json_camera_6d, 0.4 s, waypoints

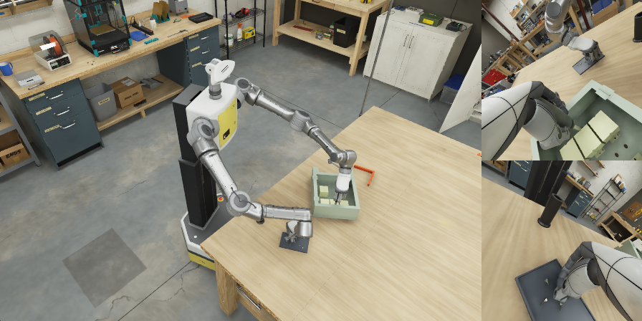R 267 413 1831, 1 74 68, -23 -66 72, 0, tips 19 45 122, 20 57 122, 7 48 69, -11 46 62. L 530 198 1867, 7 69 72, 26 -71 66, 22, tips 15 -31 133, 26 -69 134, 7 -69 134, -11 -46 61. Base. Camera 1554, -1 -74 -68
{"right": {"position": [0.267, 0.413, 1.831], "rotation": [-0.972, 0.169, -0.163, -0.235, -0.655, 0.718], "gripper": 0.000, "thumb": [0.019, 0.045, 0.122], "index": [0.020, 0.057, 0.122], "middle": [0.007, 0.048, 0.069], "ring": [-0.011, 0.046, 0.062]}, "left": {"position": [0.530, 0.198, 1.867], "rotation": [-0.962, -0.139, 0.233, 0.262, -0.705, 0.659], "gripper": 0.022, "thumb": [0.015, -0.031, 0.133], "index": [0.026, -0.069, 0.134], "middle": [0.007, -0.069, 0.134], "ring": [-0.011, -0.046, 0.061]}, "base": [0.000, 0.000, 0.000]}

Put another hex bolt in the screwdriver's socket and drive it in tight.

{"right": {"position": [0.266, 0.409, 1.827], "rotation": [-0.972, 0.170, -0.162, -0.234, -0.655, 0.718], "gripper": 0.000, "thumb": [0.019, 0.049, 0.121], "index": [0.020, 0.054, 0.121], "middle": [0.007, 0.048, 0.069], "ring": [-0.011, 0.046, 0.061]}, "left": {"position": [0.530, 0.197, 1.866], "rotation": [-0.962, -0.139, 0.233, 0.261, -0.706, 0.659], "gripper": 0.007, "thumb": [0.008, -0.066, 0.118], "index": [0.023, -0.053, 0.129], "middle": [0.006, -0.055, 0.127], "ring": [-0.011, -0.046, 0.061]}, "base": [0.000, 0.000, 0.001]}
